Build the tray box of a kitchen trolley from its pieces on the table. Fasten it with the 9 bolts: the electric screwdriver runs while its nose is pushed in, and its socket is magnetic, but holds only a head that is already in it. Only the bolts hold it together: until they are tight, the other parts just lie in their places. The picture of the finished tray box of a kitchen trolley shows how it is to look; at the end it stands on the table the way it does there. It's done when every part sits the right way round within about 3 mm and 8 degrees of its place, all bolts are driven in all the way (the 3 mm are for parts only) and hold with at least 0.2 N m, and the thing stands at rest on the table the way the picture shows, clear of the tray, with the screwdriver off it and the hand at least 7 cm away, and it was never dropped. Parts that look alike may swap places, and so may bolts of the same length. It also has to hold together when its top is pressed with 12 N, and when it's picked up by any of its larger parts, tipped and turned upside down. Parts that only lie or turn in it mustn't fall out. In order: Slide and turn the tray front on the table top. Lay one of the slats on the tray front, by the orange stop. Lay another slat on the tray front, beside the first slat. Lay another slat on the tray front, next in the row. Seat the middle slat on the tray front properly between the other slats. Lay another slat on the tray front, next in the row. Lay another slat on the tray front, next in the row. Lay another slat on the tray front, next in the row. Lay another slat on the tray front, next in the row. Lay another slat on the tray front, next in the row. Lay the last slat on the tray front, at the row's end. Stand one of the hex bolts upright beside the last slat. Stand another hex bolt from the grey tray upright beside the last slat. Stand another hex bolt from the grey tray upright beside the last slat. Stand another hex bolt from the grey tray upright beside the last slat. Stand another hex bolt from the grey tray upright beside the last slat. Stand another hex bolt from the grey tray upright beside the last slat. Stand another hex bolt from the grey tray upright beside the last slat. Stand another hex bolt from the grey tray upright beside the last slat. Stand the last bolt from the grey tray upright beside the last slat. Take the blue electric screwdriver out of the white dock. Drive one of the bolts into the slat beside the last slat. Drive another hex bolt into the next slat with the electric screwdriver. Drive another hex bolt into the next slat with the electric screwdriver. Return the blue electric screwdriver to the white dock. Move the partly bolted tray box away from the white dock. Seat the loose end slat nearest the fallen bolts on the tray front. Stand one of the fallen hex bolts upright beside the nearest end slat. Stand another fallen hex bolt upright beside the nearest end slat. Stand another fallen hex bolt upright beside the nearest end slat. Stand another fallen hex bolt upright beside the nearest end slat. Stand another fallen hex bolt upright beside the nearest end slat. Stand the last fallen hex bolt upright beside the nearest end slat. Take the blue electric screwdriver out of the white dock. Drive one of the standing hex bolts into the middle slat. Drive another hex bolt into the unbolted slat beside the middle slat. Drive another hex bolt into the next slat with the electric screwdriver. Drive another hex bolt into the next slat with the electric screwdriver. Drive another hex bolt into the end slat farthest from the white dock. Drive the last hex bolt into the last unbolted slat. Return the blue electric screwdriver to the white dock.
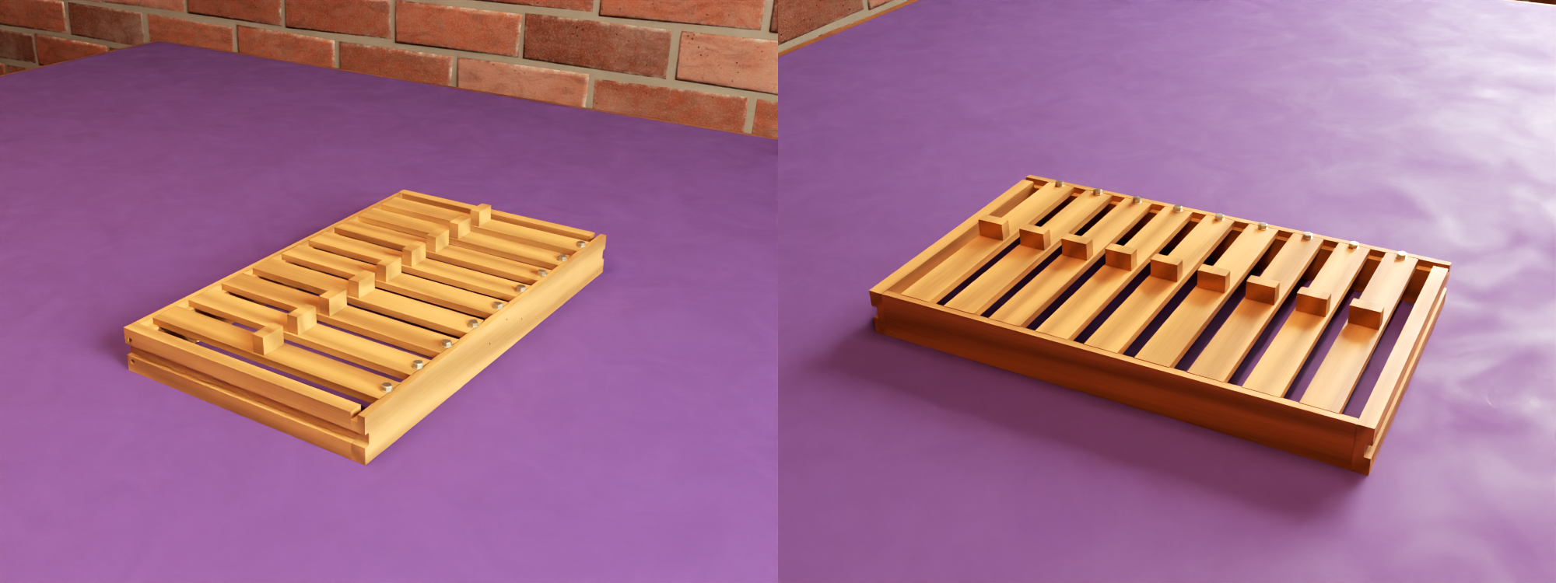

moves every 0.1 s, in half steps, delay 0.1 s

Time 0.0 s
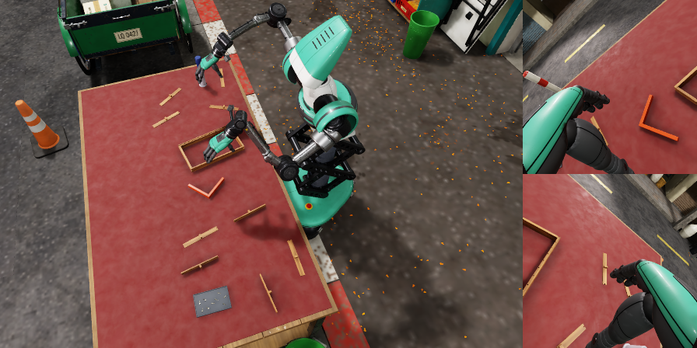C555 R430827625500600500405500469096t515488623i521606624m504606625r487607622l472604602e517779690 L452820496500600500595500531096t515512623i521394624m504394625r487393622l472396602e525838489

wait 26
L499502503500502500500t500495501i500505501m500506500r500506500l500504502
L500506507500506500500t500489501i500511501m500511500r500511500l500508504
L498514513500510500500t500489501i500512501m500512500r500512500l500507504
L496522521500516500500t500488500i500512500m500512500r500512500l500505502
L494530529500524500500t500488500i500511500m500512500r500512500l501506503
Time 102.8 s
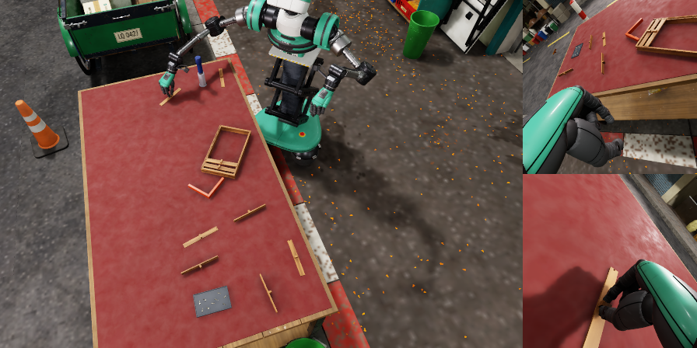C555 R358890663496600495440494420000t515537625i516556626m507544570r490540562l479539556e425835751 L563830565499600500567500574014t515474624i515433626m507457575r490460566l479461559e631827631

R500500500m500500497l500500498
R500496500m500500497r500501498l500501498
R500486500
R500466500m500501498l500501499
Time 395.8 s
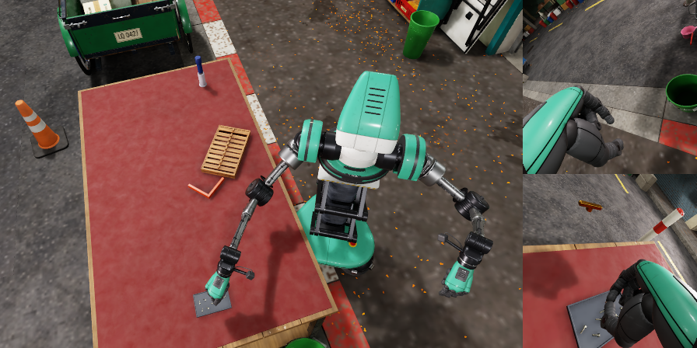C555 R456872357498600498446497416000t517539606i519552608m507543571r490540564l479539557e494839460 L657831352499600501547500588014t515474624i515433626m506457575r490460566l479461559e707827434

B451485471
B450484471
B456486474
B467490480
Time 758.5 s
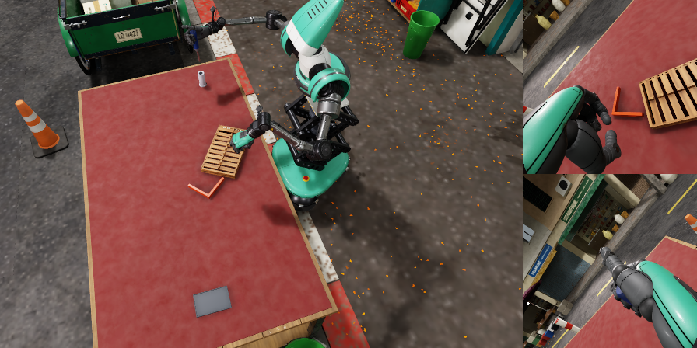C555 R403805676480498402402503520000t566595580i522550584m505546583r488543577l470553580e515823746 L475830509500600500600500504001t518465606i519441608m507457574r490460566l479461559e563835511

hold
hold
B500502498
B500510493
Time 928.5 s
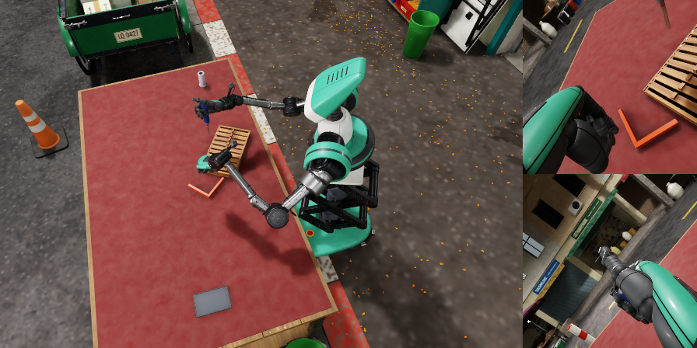C555 R425814546467490406406491534000t567594580i522545580m505538576r488534566l472542573e537860604 L439843487500600500584500445000t521456581i517452625m507457574r490460566l478461559e513843431

L520450424500490500500
L517456433500492500500
L514466448499492498500
L508476465
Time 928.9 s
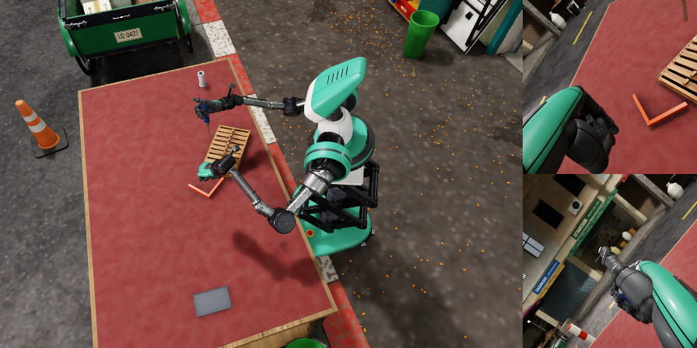C555 R425814546467490406406491534000t567594580i522545580m505538576r488534566l472542573e537860604 L443833471500600500588501452000t521456581i517452625m507457574r490460566l478461559e518838423

L505488481
L502494492500498500500
L502498499
L503498501500500500500
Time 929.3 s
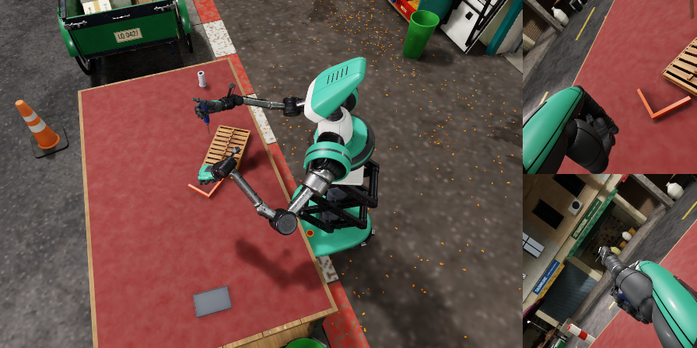C555 R425814546467490406406491534000t567594580i522545580m505538576r488534566l472542573e537860604 L444830466500600500589500454000t521456581i517452625m507457574r490460566l478461559e519836421

hold
L500500500
hold
hold
B502496500
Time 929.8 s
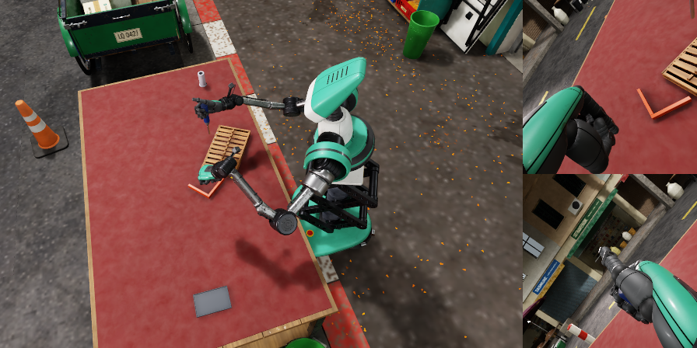C555 R425814546467490406406491534000t567594580i522545580m505538576r488534566l472542573e537860604 L444830466500600500589500454000t521456581i517452625m507457574r490460566l478461559e519836421

B507488500
B512479500
B517471500
B522463500
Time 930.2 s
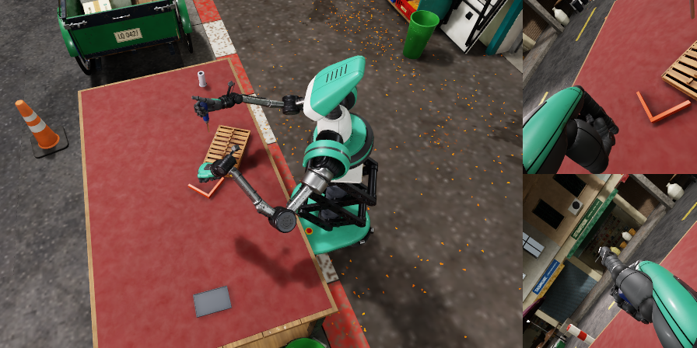C555 R424814551467491406406491534000t567594580i522545580m505538576r488534566l472542573e535860610 L443830470500600501589500454000t521456581i517452625m507457574r490460566l478461559e518836426

B526456501
B528451501
B531447500
B533443500
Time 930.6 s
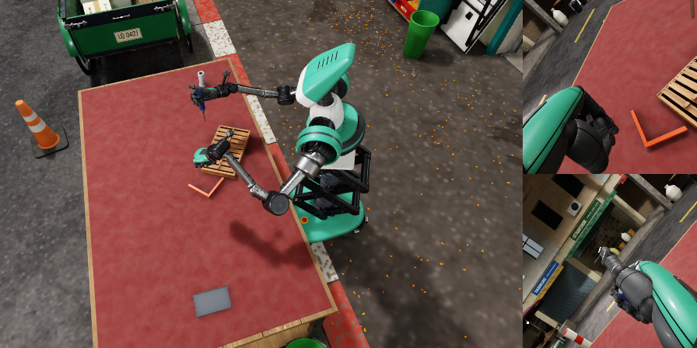C555 R417814571467490406406491534000t567594580i522545580m505538576r488534566l472542573e528860630 L436830491500600500589500454000t521456581i517452625m507457574r490460566l478461559e511836446

B534441501
B534441501
B533443500
B532445500
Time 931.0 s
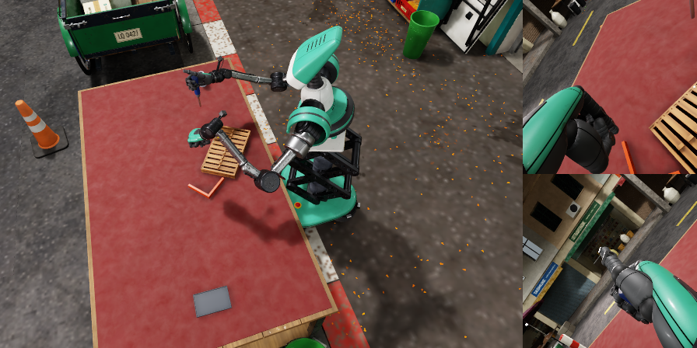C555 R408814599467490406406491534000t567594580i522545580m505538576r488534566l472542573e519860657 L427830519500600500589500455000t521456581i517452625m507457574r490460566l478461559e502836474

B529449500
B526455500
B522462500
B518470501
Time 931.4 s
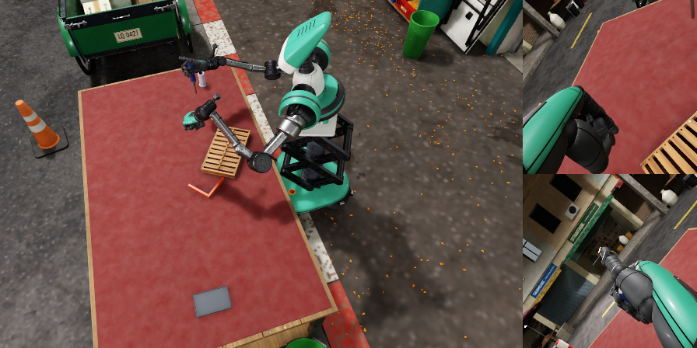C555 R400815624467490406406492534000t567594580i522545580m505538576r488534566l472542573e512860681 L419830543500600500589500455000t521456581i517452625m507457574r490460566l478461559e494836498

B513478500
B508486500
hold
hold
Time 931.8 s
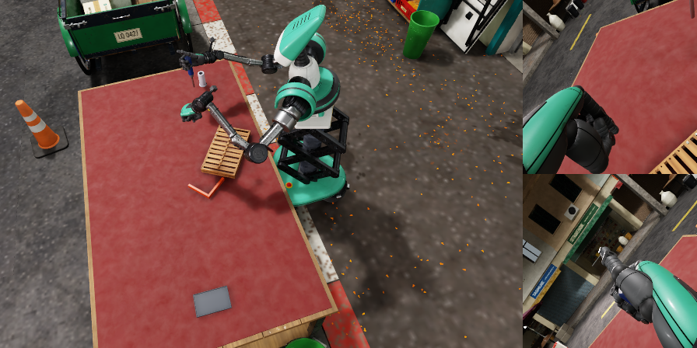C555 R396815635467490406406492534000t567594580i522545580m505538576r488534566l472542573e508860693 L415830554500600500589500455000t521456581i517452625m507457574r490460566l478461559e491836509

hold
hold
hold
hold
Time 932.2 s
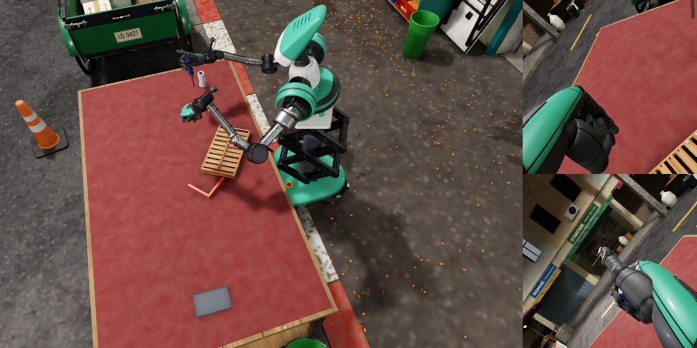C555 R396814634467490406406491534000t567594580i522545580m505538576r488534566l472542573e508860693 L415830554500600500589500455000t521456581i517452625m507457574r490460566l478461559e491836509

hold
hold
R502498499 L502498499
hold
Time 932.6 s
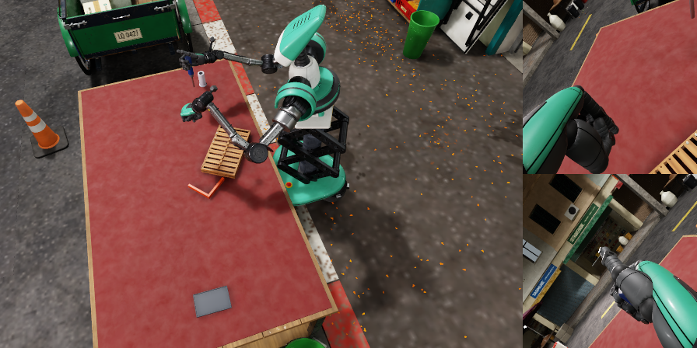C555 R396814634467490406406491534000t567594580i522545580m505538576r488534566l472542573e508860693 L415830554500600500589500455000t521456581i517452625m507457574r490460566l478461559e491836509

hold
R500504500e499512491 L500506500
R498522501e498536476 L498522501e496522500
R497540499501500497500e495560471 L498538501499500498500e493540500
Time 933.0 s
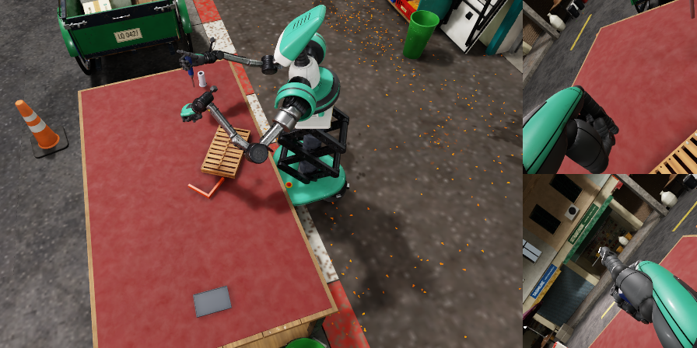C555 R396815634467490406406491534000t567594580i522545580m505538576r488534566l472542573e508861692 L415831554500600500589500455000t521456581i517452625m507457574r490460566l478461559e491837509

R497538499e492566470 L500540500e489544497
R500522500e491554473 L502526499e491534496
R506498499502500503500e494528478 L504502500501500502500
hold
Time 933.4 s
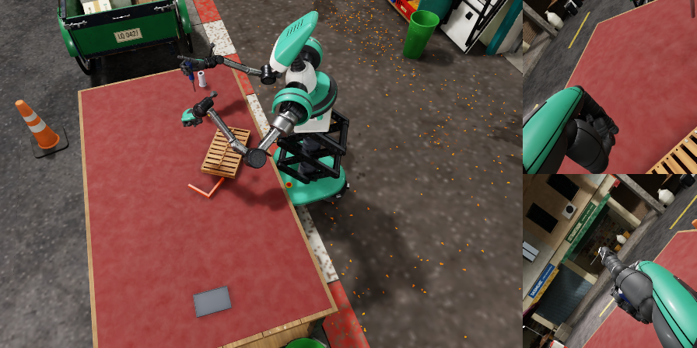C555 R396823634467491406406493534000t567594580i522545580m505538576r488534566l472542573e506874686 L415839554501600500589499455000t521456581i517452625m507457574r490460566l478461559e489845509

R506492499
hold
L500502500
hold
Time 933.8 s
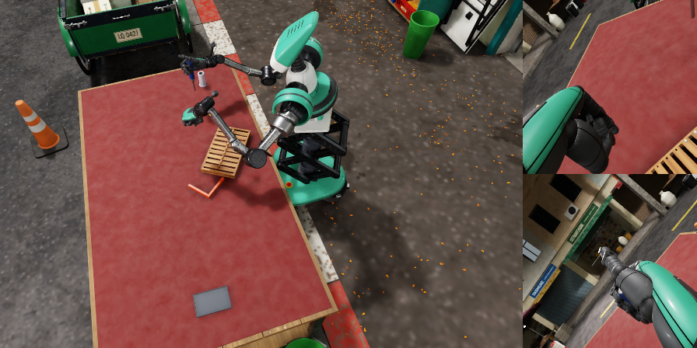C555 R397822634467490406406491534000t567594580i522545580m505538576r488534566l472542573e506874684 L416838554500600500589500455000t521456581i517452625m507457574r490460566l478461559e489845509

R502498503
R502496511
R502496524500502500500e505494529
R503496542500504500500e509490552
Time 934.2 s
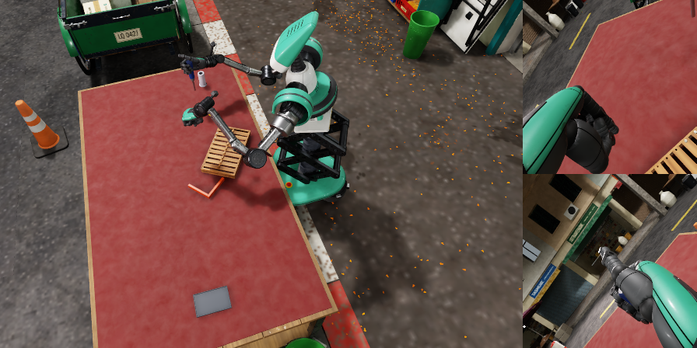C555 R396822636467490406406491534000t567594580i522545580m505538576r488534566l472542573e506874685 L416838554500600500589500455000t521456581i517452625m507457574r490460566l478461559e489845509

R505496557502506499500
R505494569502506499500e514494545
R505494576502506499500
R505492580501506502500
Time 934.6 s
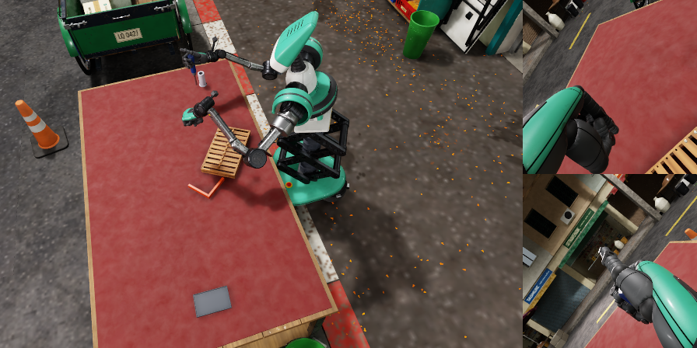C555 R397821649463490408408492538000t567594580i522545580m505538575r488534566l472542573e509873694 L415838554501600500589500455000t521456581i517452625m507457574r490460566l478461559e489845509

R506494578500506500500
R506494578500508500500
R505496573502508499500
R505502564502506499500
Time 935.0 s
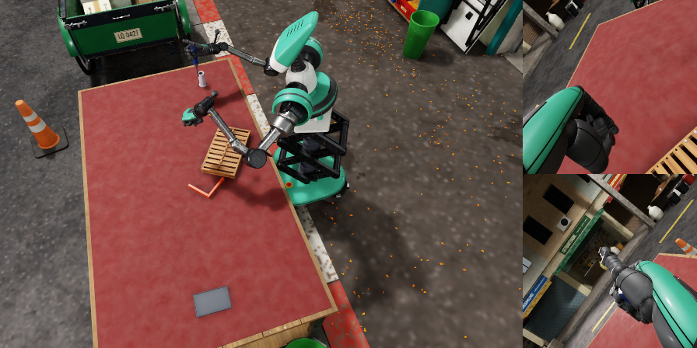C555 R398820666458490410410491543000t567594580i522545580m505538575r488534566l472542573e512872702 L415838554500600500589500455000t521456581i517452625m507457574r490460566l478461559e489845509

R504508551502504499500
R501516534
R501522518
R501530506
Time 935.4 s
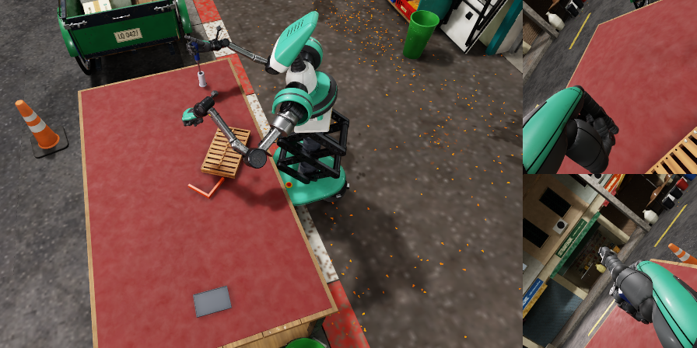C555 R398823676456491411411492545000t567594580i522545580m505538575r488534566l472542573e515872706 L415838554500600500589500455000t521456581i517452625m507457574r490460566l478461559e489845509

R501534502500502500500
R500536500
R500536500
R500538500
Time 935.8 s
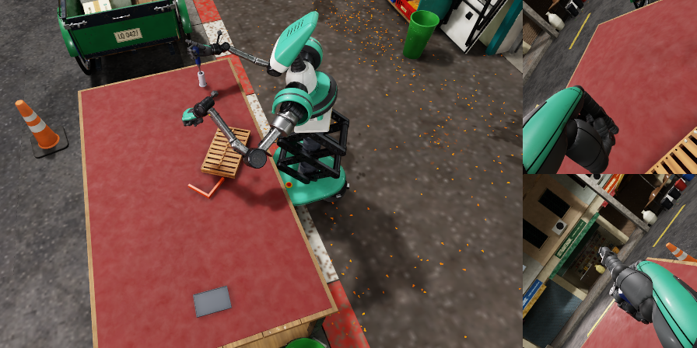C555 R398831676455490411412492546000t567594580i522545580m505538575r488534566l472542573e517875704 L415838554501600500589500455000t521456581i517452625m507457574r490460566l478461559e489845509

R502536499
R502534499
R502528499
R502518499
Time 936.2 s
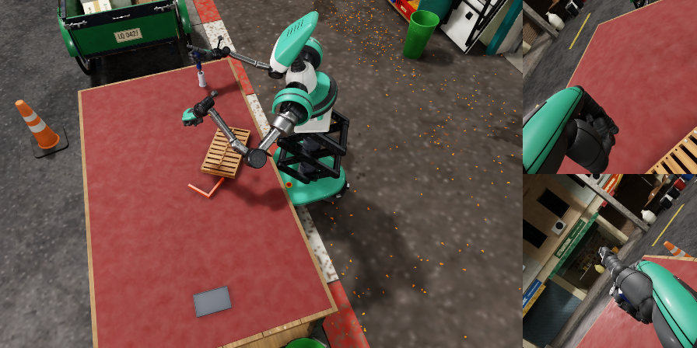C555 R398839677455490411412492546000t567594580i522545580m505538575r488534566l472542573e519878702 L415838554501600500589500455000t521456581i517452625m507457574r490460566l478461559e489845509

R502510499
hold
hold
hold
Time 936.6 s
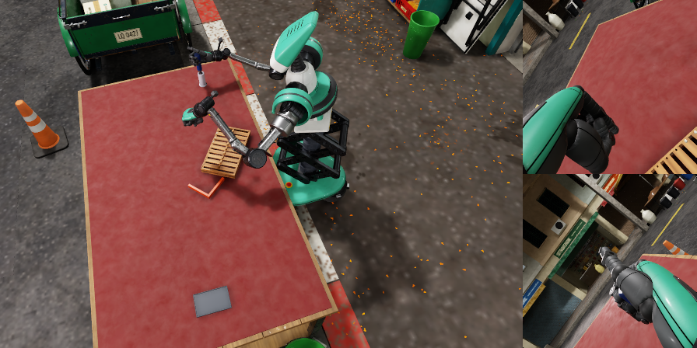C555 R398841676455490411412492546000t567594580i522545580m505538575r488534566l472542573e520879701 L415838554500600500589500455000t521456581i517452625m507457574r490460566l478461559e489845509

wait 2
R500500500
R500502500
R500504500
R503506501
R503506501
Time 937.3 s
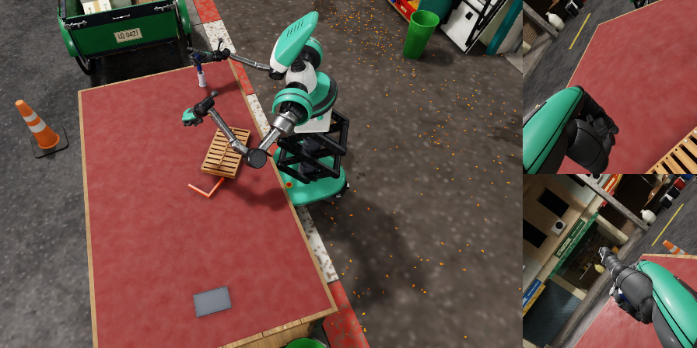C555 R398842676455490411412492546000t567594580i522545580m505538575r488534566l472542573e520879701 L415838554501600500589500455000t521456581i517452625m507457574r490460566l478461559e489845509

R500504500
R500504500
R500504500
R502506499
